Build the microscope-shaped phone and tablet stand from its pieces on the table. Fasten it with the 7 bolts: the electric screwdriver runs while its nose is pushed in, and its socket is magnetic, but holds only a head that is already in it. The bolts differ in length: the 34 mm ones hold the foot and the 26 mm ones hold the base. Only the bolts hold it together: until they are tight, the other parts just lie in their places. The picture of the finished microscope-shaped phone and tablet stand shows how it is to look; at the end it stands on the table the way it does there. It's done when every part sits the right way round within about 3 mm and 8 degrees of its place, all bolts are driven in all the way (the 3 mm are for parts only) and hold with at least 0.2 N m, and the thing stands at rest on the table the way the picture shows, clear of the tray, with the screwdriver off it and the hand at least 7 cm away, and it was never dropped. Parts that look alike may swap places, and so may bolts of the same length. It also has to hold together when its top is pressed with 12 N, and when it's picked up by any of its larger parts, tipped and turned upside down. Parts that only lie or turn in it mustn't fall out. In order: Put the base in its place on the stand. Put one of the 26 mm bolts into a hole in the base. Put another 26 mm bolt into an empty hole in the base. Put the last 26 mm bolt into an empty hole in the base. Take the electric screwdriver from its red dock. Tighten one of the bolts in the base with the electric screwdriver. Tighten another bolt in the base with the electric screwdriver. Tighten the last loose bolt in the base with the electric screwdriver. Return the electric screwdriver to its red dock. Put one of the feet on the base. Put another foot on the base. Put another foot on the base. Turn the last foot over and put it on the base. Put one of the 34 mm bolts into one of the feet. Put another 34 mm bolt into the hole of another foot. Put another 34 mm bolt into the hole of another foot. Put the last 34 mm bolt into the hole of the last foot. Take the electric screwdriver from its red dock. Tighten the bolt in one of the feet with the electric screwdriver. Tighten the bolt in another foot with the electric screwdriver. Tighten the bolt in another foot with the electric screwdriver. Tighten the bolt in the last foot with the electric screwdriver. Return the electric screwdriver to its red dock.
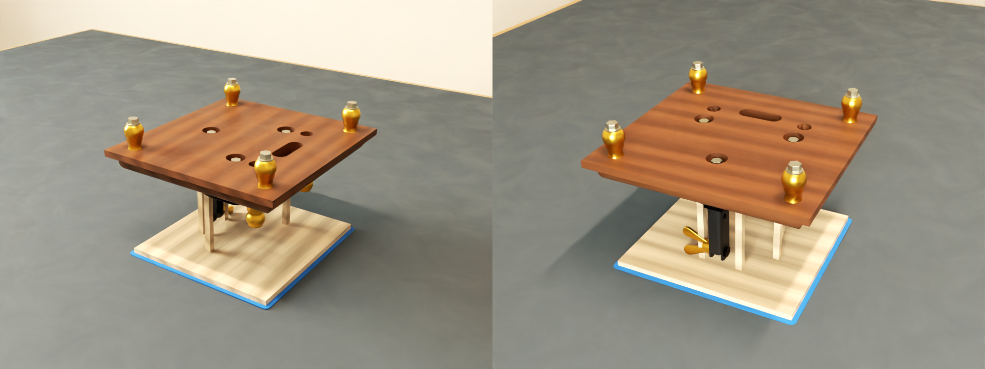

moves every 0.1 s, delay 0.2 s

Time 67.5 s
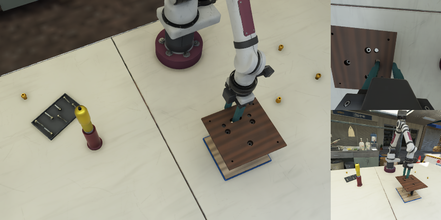C560 R548723380504600503463498593036

R501503498
R501501498
R501500498
hold
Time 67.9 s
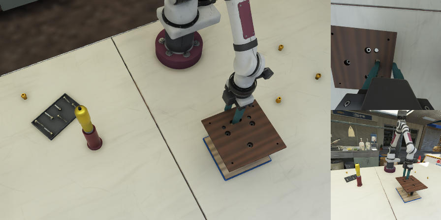C560 R548725379504600503463499593036

R500500499
R500501499
R501501499
R501500499
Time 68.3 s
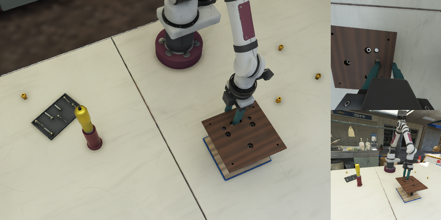C560 R548726379504600503463499593036

R500500500
hold
R499500499
R500500499
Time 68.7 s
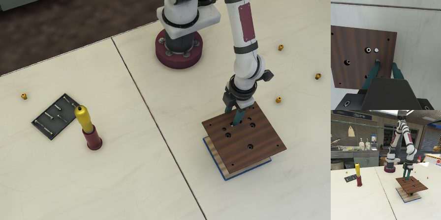C560 R548727378504600503463499593036

hold
R500499500
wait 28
R500498499
R501498499500501500500
R501498500
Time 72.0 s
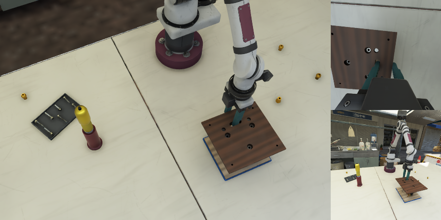C560 R548727379504600503463499593036

hold
R500498500
R501498500
R501499500
hold
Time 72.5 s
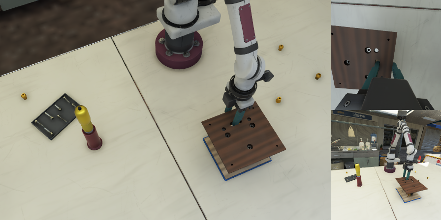C560 R548727379504600503464498593036

hold
hold
R500499500
hold
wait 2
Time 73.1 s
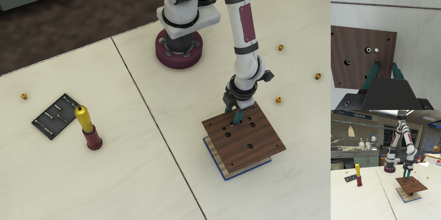C560 R548727379504600503464498593036

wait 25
R500500499501500500514
R500500499501500500503
hold
R502500499
R502500498499501500500
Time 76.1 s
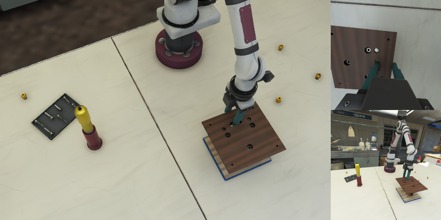C560 R548727379503600505464496593043

R501499501
R500498500
R500497500
R500497500
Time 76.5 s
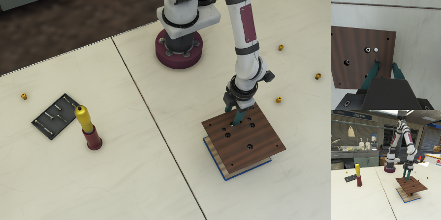C560 R549727379503600504465497594039

R500496501
R499495501
R499493501
R500491500
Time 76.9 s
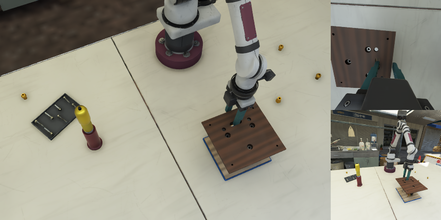C560 R549725379503600504465497594039

R500489501
R500489500
R500493500
R500497500
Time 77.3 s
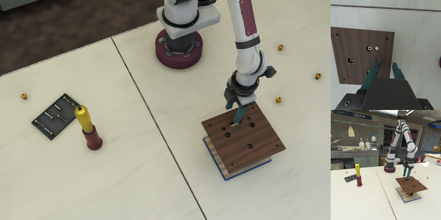C560 R548722379503600504465497594039

hold
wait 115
R500499500
R498496503
R494492506
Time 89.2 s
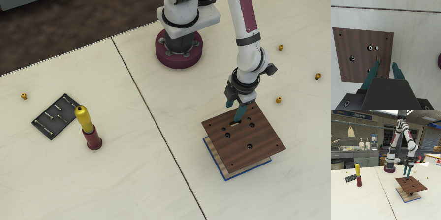C560 R548720379503600504465497594039

R484489510500501500500
R474487512500503500480
R462488508500507500500
R452490502500511500500
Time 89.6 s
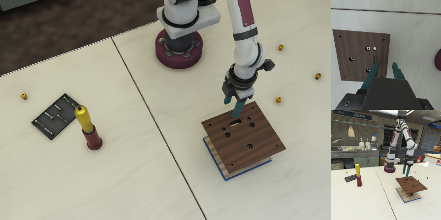C560 R545717382504600504465498594039

R446494497500513501500
R443499496500514501500
R442503496501515501500
R443504496501515502500
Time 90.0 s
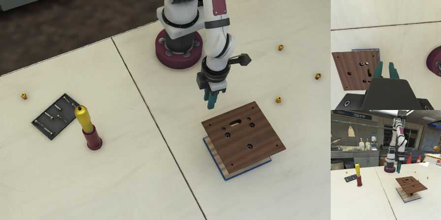C560 R527713383505600503478499598019

R442506498500514502500
R441509501500514502500
R441511502500515502500
R442512503500515502500
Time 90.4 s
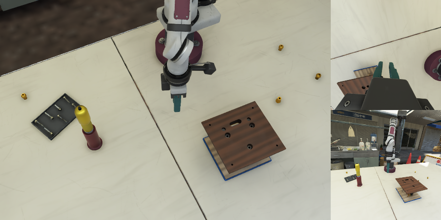C560 R504714382506600502498498600019

R443511504500515502500
R444511506500515502500
R445511508500514502500
R446511510500514502500
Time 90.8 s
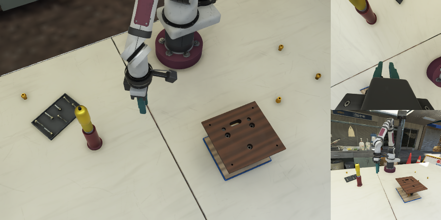C560 R480719384507600501519498598019

R447513512500515502500
R447515514500515502500
R447517515500515502500
R448518516501514502500
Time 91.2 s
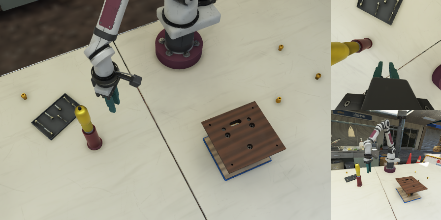C560 R459724388507600500539498592019

R447518517501514502500
R447518518500514502500
R448519515500514501500
R451520511500512501500
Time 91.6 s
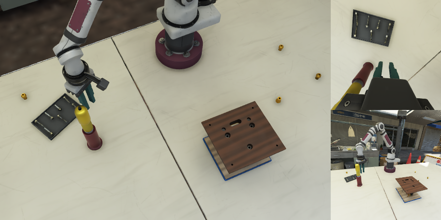C560 R438731395506600499557497582019

R459521505500508502500
R469520500
R481518498500501502500
R490516498
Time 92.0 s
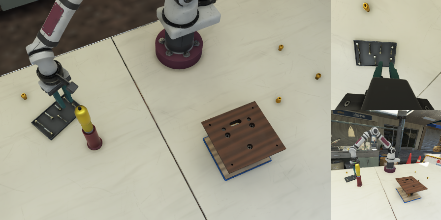C560 R418739399506600498569497572019

R496511499
hold
hold
hold
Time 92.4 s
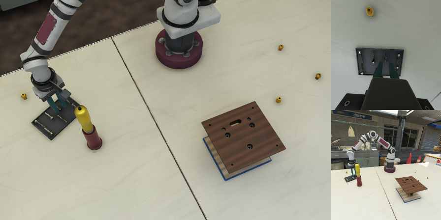C560 R413745399505600498570498571019

hold
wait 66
R498503501
R497506501500501500500
R498507501
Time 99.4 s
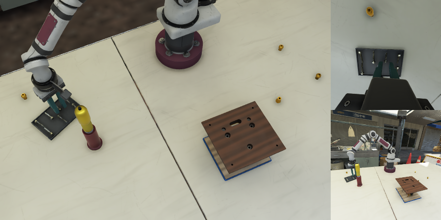C560 R413745399505600498570498571019

R499505500
R500504500
R500504500
R500503500
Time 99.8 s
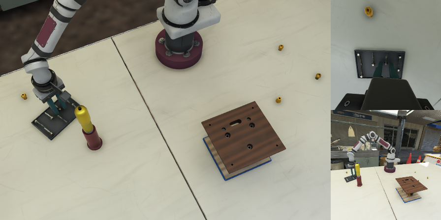C560 R412747399505600498571498571019

R500502500
hold
R500501500500500500482
hold
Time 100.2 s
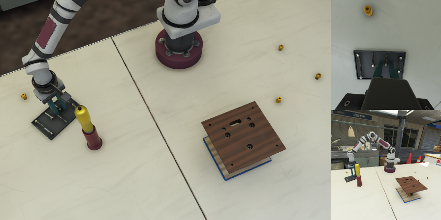C560 R412749399505600498571498571019

hold
hold
R500497500
R500493499
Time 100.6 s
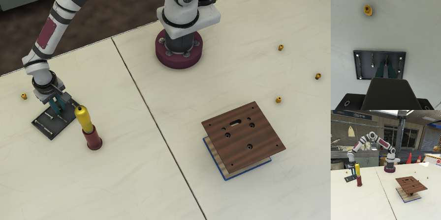C560 R412749399505600498571498571011

R500488500
R499482501
R499483501
R499491500
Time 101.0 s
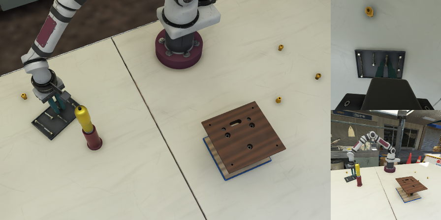C560 R412746399504600498571499571011

R500497500
hold
hold
hold
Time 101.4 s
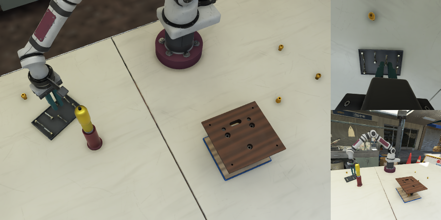C560 R412742399505600498571498571011

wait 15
R505497501
R513493503
R523487502498498499500
R533482498497497497500
R542479491495496495500
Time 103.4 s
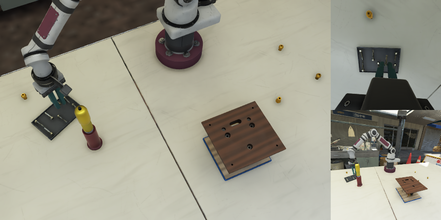C560 R416740400504600497571499571011

R547479484492496493500
R549479481490495491500
R551479480490494490500
R552481480490492490500
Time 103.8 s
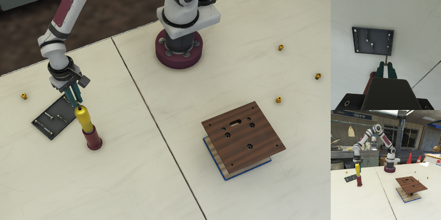C560 R432732396510599489567502575011

R552484480491492490500
R553485480491492489500
R555485480491491488500
R555485480492490488500
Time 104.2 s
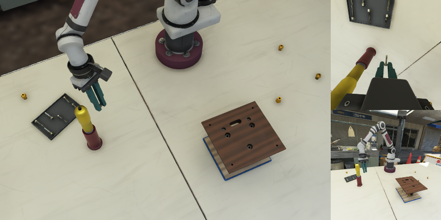C560 R453725387523595478559504581011

R554486482493490488500
R554486484493490487500
R556486486493490487500
R556487488494489487500
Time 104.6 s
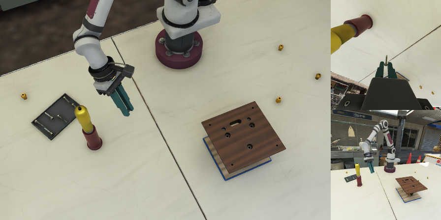C560 R475719380540588473549504587011

R556487490495489487500
R556488492496489486500
R557490494497488486500
R556491494498488486500
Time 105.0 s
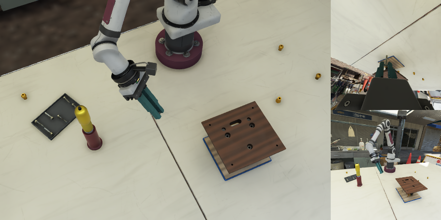C560 R498714375558578474536504593011

R555492494498489486500
R555494495499489486500
R555496495500490486500
R553500493501491487500
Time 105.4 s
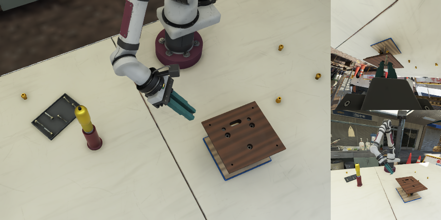C560 R521711373574565483521501598011

R548506488501492488500
R539510484501494491500
R527511482500496495500
R516511484
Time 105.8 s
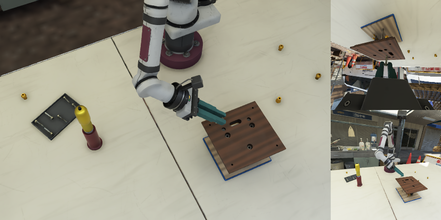C560 R542712369585553495508496600011

R508511489
R503510494
R501508498
R500506499
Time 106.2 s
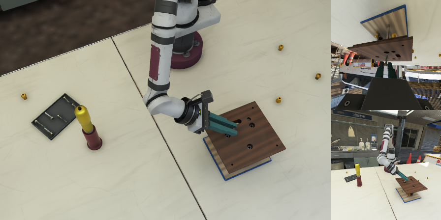C560 R548717363586550497505496600011

hold
R500500500
hold
hold
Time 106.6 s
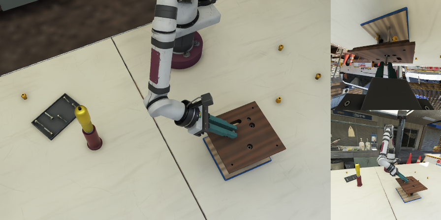C560 R548719363586550497506496600011

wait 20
R500501500
R500502500500500501500
R500503500
R500503500
hold
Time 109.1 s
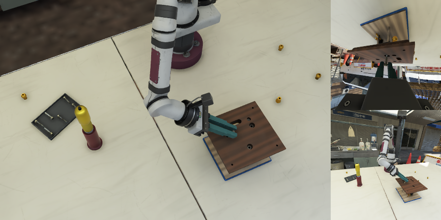C560 R548719363586551497506496600011

R500502500
hold
R500501501
R500500501500500499500
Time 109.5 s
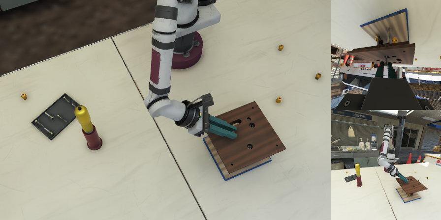C560 R548720363586551497506496600011

R499500499500500496500
R499499499500500492500
R498499500500500488500
R498499501499500485500
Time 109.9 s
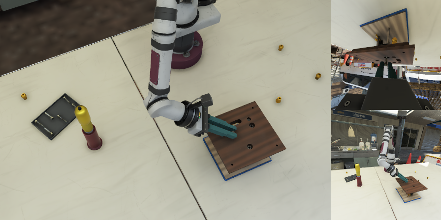C560 R548720363587549497506496600011

R497499500498500483500
R497499500499500484500
R497500499499500484500
R497500500499500486500
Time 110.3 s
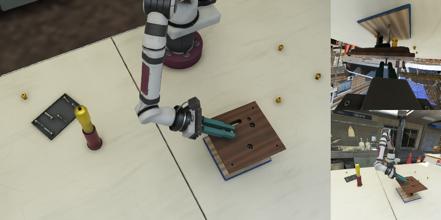C560 R547720363595531497505496600011

R498500500499501487500
R498502500500501491500
R499503500500500494500
R500505500500500496500
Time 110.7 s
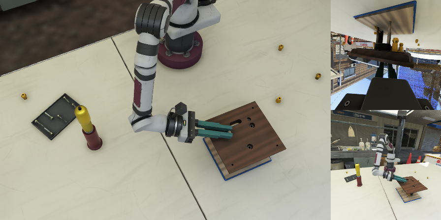C560 R546720363599511496504497600011

R501505501
R501505500500500500514
R501503500500499501508
hold
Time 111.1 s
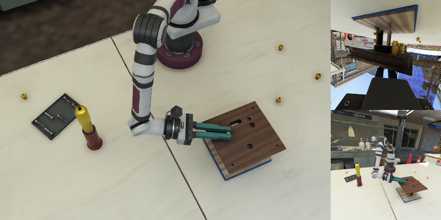C560 R546721363600504496504496600011

hold
hold
hold
hold
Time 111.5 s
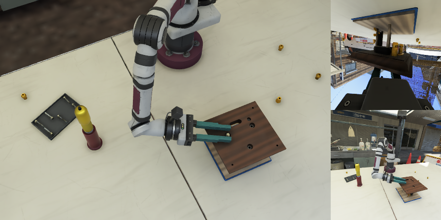C560 R546722363600505497504496600025

R500500500500500500504
hold
hold
hold
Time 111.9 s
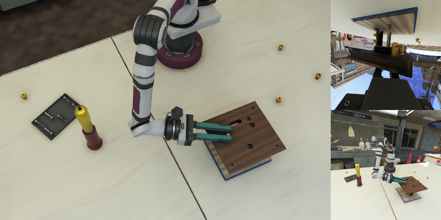C560 R546722363600505497504496600019

hold
hold
hold
hold
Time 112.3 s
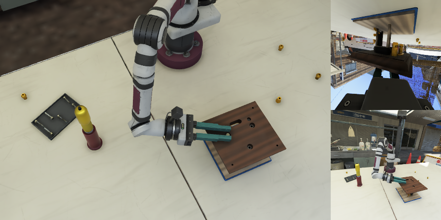C560 R546722363600505497504496600019

hold
hold
hold
hold
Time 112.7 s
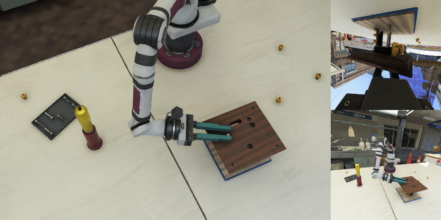C560 R546722363600505497504496600019

hold
hold
hold
hold
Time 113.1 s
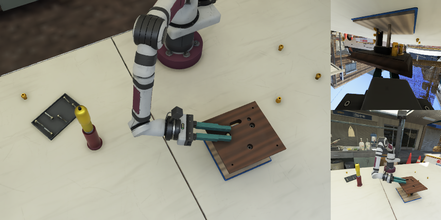C560 R546722363600505497504496600019

hold
hold
hold
hold
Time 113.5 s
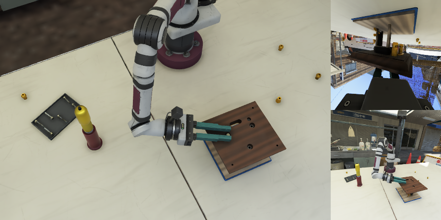C560 R546722363600505497504496600019

hold
hold
hold
hold
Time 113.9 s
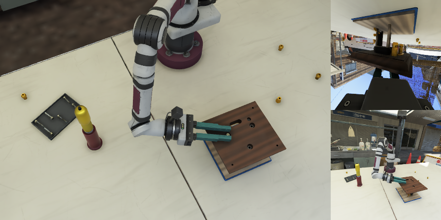C560 R546722363600505497504496600019

hold
hold
hold
hold
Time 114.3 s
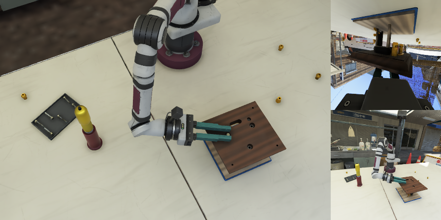C560 R546722363600505497504496600019

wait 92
R500499500
R497494501
R493488502
R489481507498500500500
R487477515496499502500
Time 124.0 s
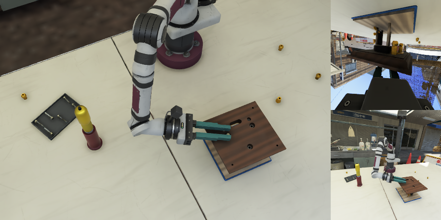C560 R545721364600505497504496600019

R479474520491497505500
R470473522485495508500
R462476521478492511500
R456480519473489514500
